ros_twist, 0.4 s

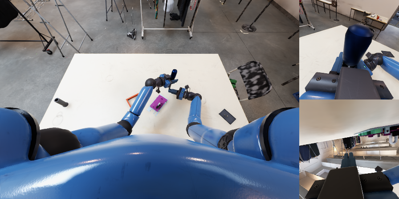R 559 -179 70, 43 88 -20, -90 44 0, 3. L 577 -189 213, 47 -81 -35, -87 -50 1, 35. Base. Head 0 63. Camera 94 0 821, 45 0 -89, 0 -100 0

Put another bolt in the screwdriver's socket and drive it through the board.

right_twist: {linear: {x: 0.000, y: 0.000, z: 0.000}, angular: {x: 0.00, y: 0.00, z: 0.00}}
right_gripper: {position: 0.003}
left_twist: {linear: {x: -0.006, y: -0.003, z: 0.001}, angular: {x: 0.00, y: 0.00, z: 0.00}}
left_gripper: {position: 0.001}
cmd_vel: {linear: {x: 0.000, y: 0.000}, angular: {z: 0.000}}
head: {pan: 0.00, tilt: 0.00}
